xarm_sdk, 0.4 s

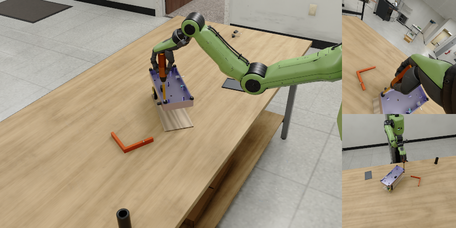R 719 -243 297, 7 0 -100, 97 -22 7, 20, tips 15 30 124, 24 63 125, 5 66 125, -10 43 56. Base. Camera 384 894 937, 21 -79 -58, -97 -24 -4
arm.set_servo_cartesian([718.9, -242.9, 297.1, 176.2, -0.9, 77.1])
arm.set_gripper_position(179)
arm.move_thumb(14.9, 29.7, 123.9)
arm.move_index(23.9, 63.5, 125.0)
arm.move_middle(4.9, 66.4, 124.9)
arm.move_ring(-9.9, 42.8, 55.7)
base.move(0.0, 0.0, 0.0)

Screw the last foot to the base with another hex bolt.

arm.set_servo_cartesian([716.7, -243.5, 299.0, 176.2, -1.0, 76.8])
arm.set_gripper_position(51)
arm.move_thumb(16.5, 58.7, 111.9)
arm.move_index(21.3, 52.6, 122.0)
arm.move_middle(5.3, 49.0, 116.9)
arm.move_ring(-9.9, 42.4, 56.2)
